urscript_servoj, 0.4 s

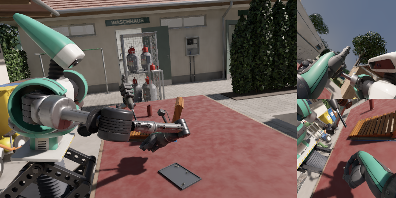R joints 93 33 -105 73 144 -90 -32, 400 -96 59, -86 -11 -49, 0 97 -23, 0, tips 18 41 106, 19 53 108, 7 45 62, -10 43 56, -22 42 51. L joints 11 21 -1 123 141 -71 3, 324 89 314, -68 -69 24, -68 47 -56, 0, tips 66 -95 79, 21 -42 76, 5 -42 77, -11 -35 73, -28 -42 75. Torso joints 180. Base. Camera 361 -936 481, 11 97 -22, 99 -14 -9
servoj([1.6218, 0.5806, -1.8258, 1.2744, 2.5154, -1.5663, -0.5628]) # right
rq_move(255) # right
set_thumb([0.018, 0.041, 0.106]) # right
set_index([0.019, 0.053, 0.108]) # right
set_middle([0.007, 0.045, 0.062]) # right
set_ring([-0.010, 0.043, 0.056]) # right
set_little([-0.022, 0.042, 0.051]) # right
servoj([0.1975, 0.3702, -0.0188, 2.1491, 2.4633, -1.2348, 0.0511]) # left
rq_move(255) # left
set_thumb([0.066, -0.095, 0.079]) # left
set_index([0.021, -0.042, 0.076]) # left
set_middle([0.005, -0.042, 0.077]) # left
set_ring([-0.011, -0.035, 0.073]) # left
set_little([-0.028, -0.042, 0.075]) # left
set_torso([0.180])
set_base([0.000, 0.000, 0.0000])

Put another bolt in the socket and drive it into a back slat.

servoj([1.5295, 0.6391, -1.6742, 1.3964, 2.5331, -1.5117, -0.0770]) # right
set_thumb([0.021, 0.058, 0.094]) # right
set_index([0.023, 0.037, 0.096]) # right
set_little([-0.021, 0.042, 0.051]) # right
servoj([0.2240, 0.2885, -0.1738, 2.1664, 2.4618, -1.3092, -0.0197]) # left
rq_move(254) # left
set_thumb([0.065, -0.096, 0.079]) # left
set_index([0.021, -0.042, 0.074]) # left
set_middle([0.005, -0.041, 0.073]) # left
set_ring([-0.011, -0.036, 0.069]) # left
set_little([-0.029, -0.042, 0.074]) # left
set_base([0.000, 0.000, 0.0001])
